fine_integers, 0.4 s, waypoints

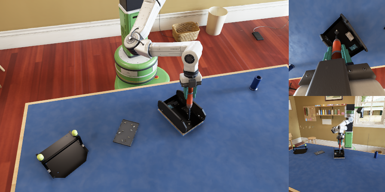R 873 -130 943, 22 -2 -98, -34 -94 -6, 30. Base. Camera 1461 -676 1819, -59 29 -75, 45 90 0
87301,-13031,94302,-30508,5528,-3372,2979,0,0,0

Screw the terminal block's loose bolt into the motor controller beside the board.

91371,-13541,95909,-30890,5612,-277,0,-14,48,-4
